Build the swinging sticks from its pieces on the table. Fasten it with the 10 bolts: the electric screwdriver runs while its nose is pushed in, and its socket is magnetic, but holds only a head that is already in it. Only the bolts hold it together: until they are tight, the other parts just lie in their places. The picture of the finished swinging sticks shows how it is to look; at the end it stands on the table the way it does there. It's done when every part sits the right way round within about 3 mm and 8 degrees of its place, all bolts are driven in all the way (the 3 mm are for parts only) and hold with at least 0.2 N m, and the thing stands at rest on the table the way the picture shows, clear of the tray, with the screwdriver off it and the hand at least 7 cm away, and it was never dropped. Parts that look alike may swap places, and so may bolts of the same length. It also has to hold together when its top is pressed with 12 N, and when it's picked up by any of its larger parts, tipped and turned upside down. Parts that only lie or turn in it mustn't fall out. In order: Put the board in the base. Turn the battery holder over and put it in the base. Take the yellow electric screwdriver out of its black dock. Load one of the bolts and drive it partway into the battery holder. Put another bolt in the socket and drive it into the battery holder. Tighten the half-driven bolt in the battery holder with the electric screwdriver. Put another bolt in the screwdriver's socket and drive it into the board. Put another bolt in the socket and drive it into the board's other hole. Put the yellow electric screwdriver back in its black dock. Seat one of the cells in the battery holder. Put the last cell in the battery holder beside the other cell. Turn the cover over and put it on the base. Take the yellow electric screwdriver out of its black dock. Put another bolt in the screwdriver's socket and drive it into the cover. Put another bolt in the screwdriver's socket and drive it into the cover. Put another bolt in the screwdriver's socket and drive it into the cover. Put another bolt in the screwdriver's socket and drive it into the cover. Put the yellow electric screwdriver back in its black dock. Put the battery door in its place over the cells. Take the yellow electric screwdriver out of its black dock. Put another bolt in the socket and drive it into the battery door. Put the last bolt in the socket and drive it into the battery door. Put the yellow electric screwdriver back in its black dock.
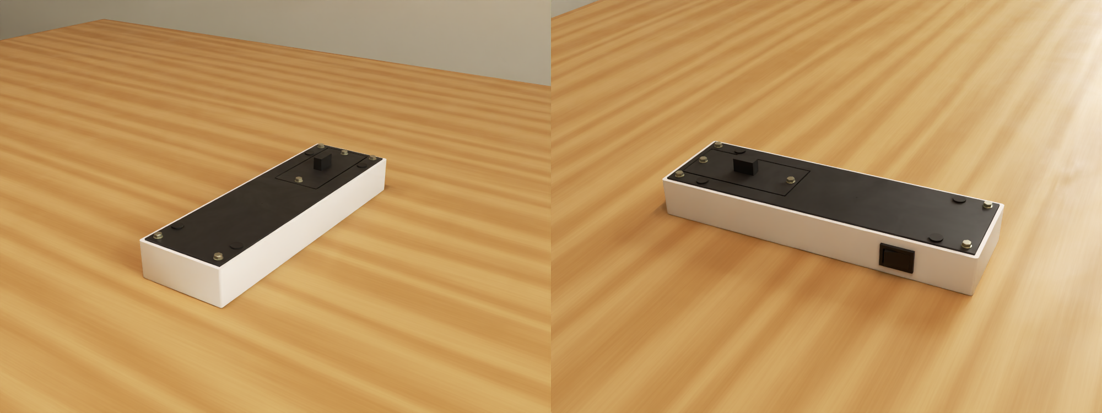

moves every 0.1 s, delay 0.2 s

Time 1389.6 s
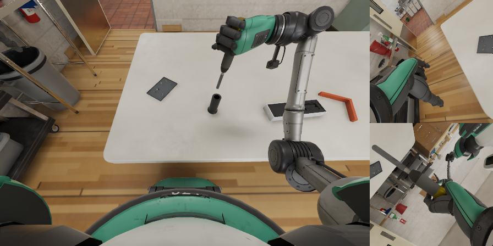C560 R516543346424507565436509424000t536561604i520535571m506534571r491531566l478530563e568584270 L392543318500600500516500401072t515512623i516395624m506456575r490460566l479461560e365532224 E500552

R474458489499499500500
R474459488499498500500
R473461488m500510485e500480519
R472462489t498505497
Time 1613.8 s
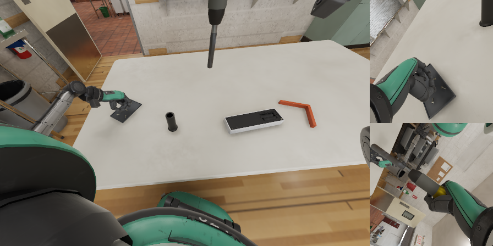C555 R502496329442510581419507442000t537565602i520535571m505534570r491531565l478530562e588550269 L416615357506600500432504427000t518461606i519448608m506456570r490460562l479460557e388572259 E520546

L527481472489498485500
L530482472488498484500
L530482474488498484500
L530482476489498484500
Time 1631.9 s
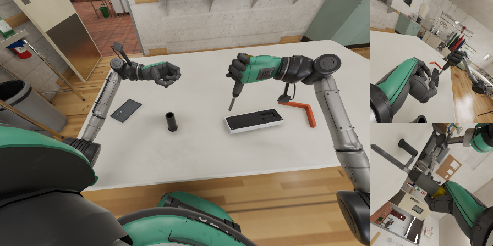C555 R534560351449509586415506448000t536565602i520535571m505535570r491531565l478530562e590579246 L486570348570532436430512430004t518467606i518439608m506457575r490460566l478461560e415583285 E520546

R500512500 L481505522514510510500
R499505500 L481506521514510509500
L481506520514510509500
L480507518515510509500
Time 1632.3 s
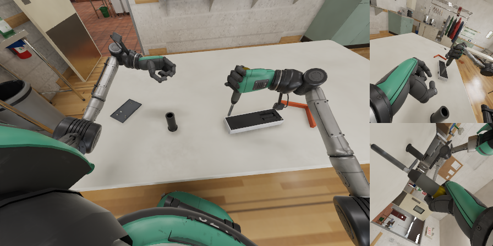C555 R535568351449510586414506449000t536565602i520535571m505535570r491531565l478530562e589582245 L479573357555553436419513442004t518467606i518439608m506457575r490460566l478461560e417574297 E520546

L479507517515510508500
L479508516515511507500
L479509515514511507500
L478510513515511507500
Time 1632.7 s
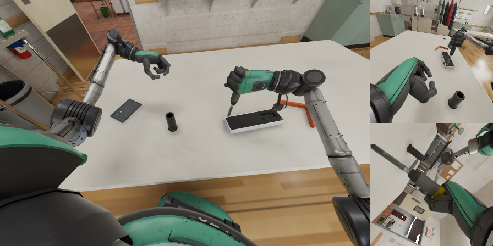C555 R535569351449510586414506449000t536565602i520535571m505535570r491531565l478530562e589582245 L471576365541569440412513455004t518467606i518439608m506457575r490460566l478461560e420564305 E520546

L476511512515511506500
L475512510515512505500
L474513508514512504500
Rr499512487 L474514506514512504500
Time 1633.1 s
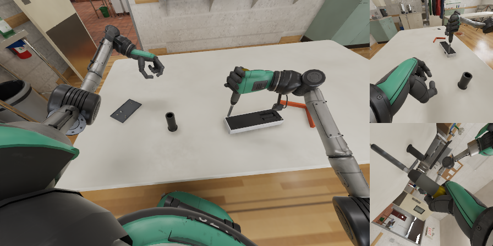C555 R535569351449510586414506449000t536565602i520535571m505535570r491531565l478530562e589582245 L460582372524585452404512474004t518467606i518439608m506457575r490460566l478461560e422557309 E520546

L473515505514513504500
L471516502514513503500
L468518499513513502500
L465520496513514502500
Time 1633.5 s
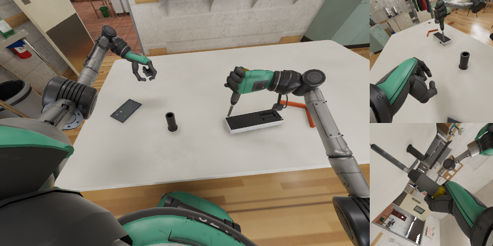C555 R535569351449510586414506449000t536565602i520535571m505535570r491531565l478530562e589582245 L449588375512594467401510493004t518467606i518439608m506457575r490460566l478461560e421553311 E520546

L464522494512515501500
L463523490511515500500
L462524487510514500500
L462524483508514500500
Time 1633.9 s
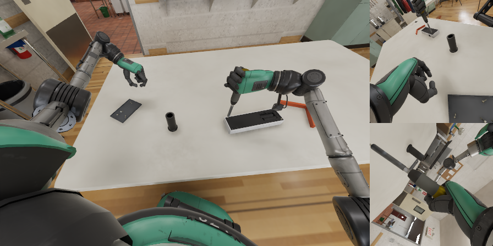C555 R535569351449510586414506449000t536565602i520535571m505535570r491531565l478530562e589582245 L435596375505598483401507514004t518467606i518439608m506457575r490460566l478461560e416554308 E520546

L463525480507513500500
L463525478505513499500
L464525476504512499500
L467523476502511499500
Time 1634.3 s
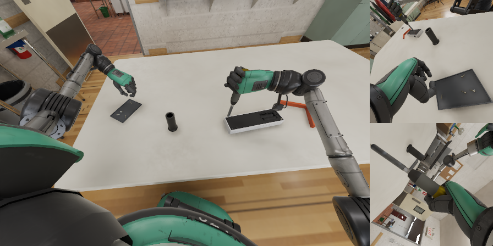C555 R535569351449510586415506449000t536565602i520535571m505535570r491531565l478530562e589582245 L422605370503600493405505531004t518467606i518439608m506457575r490460566l478461560e409557302 E520546

L472520478502510500500
L480514483501507500500
L487509488501505500500
L494504493
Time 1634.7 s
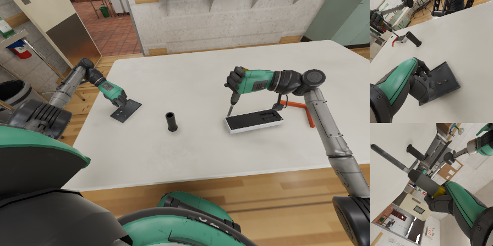C555 R535569351449510586415506449000t536565602i520535571m505535570r491531565l478530562e589582245 L408615361503600498412504547004t518467606i518439608m506457575r490460566l478461560e402559296 E520546

hold
L499500499
hold
Rm500511487 L500500500
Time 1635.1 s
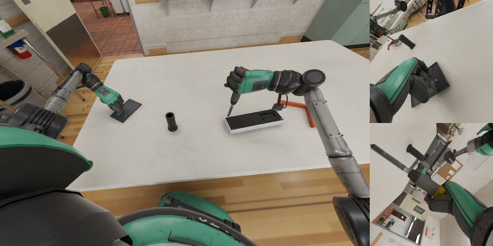C555 R535569351449510586414506449000t536565602i520535571m505535570r491531565l478530562e589582245 L403619356503600499415503552004t518467606i518439608m506457575r490460566l478461560e400560294 E520546

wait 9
Rl499508484
hold
hold
hold
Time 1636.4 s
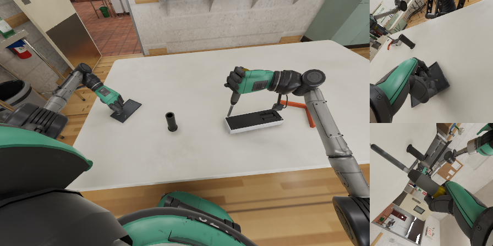C555 R535569351449510586414506449000t536565602i520535571m506535570r491531565l478530562e589582245 L403619357503600499415503552004t518467606i518439608m506457575r490460566l478461560e400560294 E520546

Ri501509486
hold
Rl500508484
hold
hold
Ri502509486
hold
hold
hold
Rl501509484
hold
Rr498511486
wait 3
Rl500508484
hold
Rr499512487
hold
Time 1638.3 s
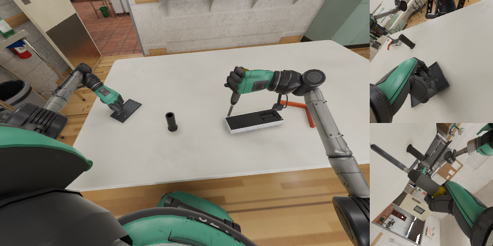C555 R535569351449510586414506449000t536565602i520535571m506535570r491531565l479530562e589582245 L403619357503600499415503552004t518467606i518439608m506457575r490460566l478461560e400560294 E520546

hold
Rl500508484
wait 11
Rt497505498
hold
hold
hold
hold
hold
Rt497506496
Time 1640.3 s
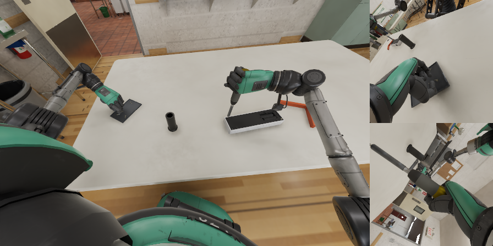C555 R535569351449510586414506449000t536565603i520535571m506535570r491531565l478530562e589582245 L403619357503600499415503552004t518467606i518439608m506457575r490460566l478461560e400560294 E520546

hold
hold
Rl499508484
hold
hold
Rt498505497
hold
Rl500509484
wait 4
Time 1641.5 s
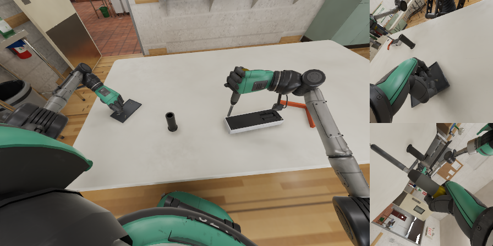C555 R535569351449510586414506449000t536565602i520535571m506535570r491531565l478530562e589582245 L403619357503600499415503552004t518467606i518439608m506457575r490460566l478461560e400560294 E520546

hold
hold
hold
hold
hold
Rl500509484
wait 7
